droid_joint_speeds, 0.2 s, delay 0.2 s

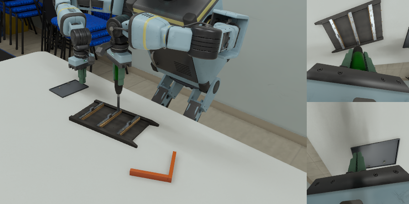R joints 132 56 -118 129 -97 71 160, 398 -250 795, 0 0 -100, 100 3 0, 2. L joints 133 19 -95 104 101 -87 64, 454 30 921, 0 0 -100, -33 -94 0, 31. Torso joints 347. Base. Camera 1242 784 1461, -70 -51 -50, -63 77 8

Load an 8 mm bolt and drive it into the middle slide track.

[0.00, 0.00, 0.00, 0.00, 0.00, 0.00, 0.00, 1.00, 0.00, 0.00, 0.00, 0.00, 0.00, 0.00, 0.00, 1.00, 0.000, 0.000, 0.000, 0.00]
